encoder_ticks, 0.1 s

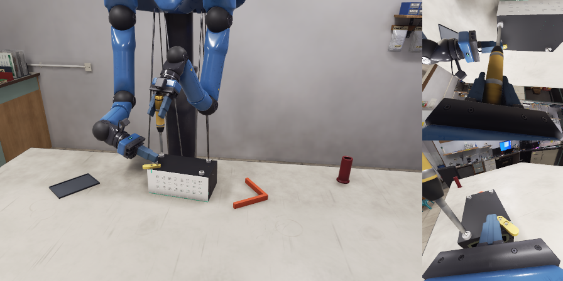R joints -7 10 83 70 -70 100, 549 38 121, 26 92 -31, 96 -27 0, 0. L joints -23 10 134 -2 -104 2, 507 43 271, 59 -22 -78, 34 94 -1, 34. Torso joints 657. Base. Camera 1505 341 609, -91 -10 -39, -11 99 1
1971,2160,2994,2843,1247,3186,0,1791,2161,3569,2030,866,2069,34,657,0,0,2048

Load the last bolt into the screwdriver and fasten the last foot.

1970,2161,2990,2840,1249,3186,2,1792,2159,3567,2030,869,2069,24,657,0,0,2048
